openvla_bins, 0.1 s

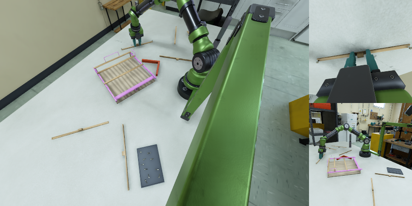R -141 -483 840, -8 30 95, -91 36 -19, 32. Camera 528, 0 -47 -88

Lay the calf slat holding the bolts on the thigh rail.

128 128 128 128 128 128 0
